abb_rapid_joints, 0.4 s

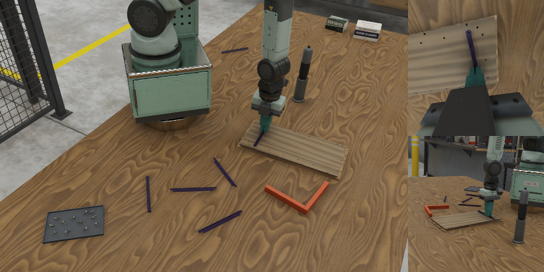R joints -63 52 -3 125 33 4 69, 181 288 32, 0 0 -100, -65 -76 0, 3. Camera 1068 -147 809, -74 19 -65, 24 97 1
MoveAbsJ [-62.7,51.8,-2.7,124.9,33.0,4.0,69.0], vmax, fine, tool0;
g_MoveTo 2.7;

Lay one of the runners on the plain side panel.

g_MoveTo 17.7;
